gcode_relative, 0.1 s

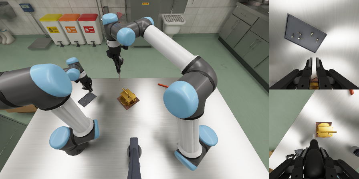R 505 111 366, -1 0 -100, -78 -63 1, 35. L 487 389 98, -18 -18 -97, 97 -19 -15, 10. Camera -86 -1 856, 60 -1 -80, -2 -100 0

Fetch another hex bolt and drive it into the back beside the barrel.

T1 G91 G1 X0.1 Y-0.1 Z0.0 A0.0 B0.0 C0.0 S25.1
T2 G91 G1 X-3.5 Y11.0 Z1.9 A2.0 B-2.9 C-5.5 S9.9
